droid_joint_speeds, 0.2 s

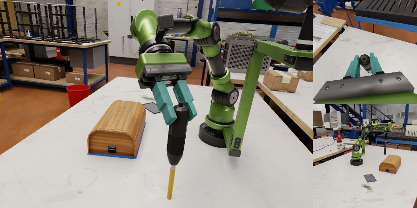R joints -47 32 18 61 16 80 83, 171 555 344, -46 63 -63, 81 58 0, 31. Camera 163 890 493, 14 -92 -37, -98 -18 7

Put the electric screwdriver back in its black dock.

[-0.04, 0.10, 0.08, 0.32, 0.23, -0.42, -0.16, 1.00]
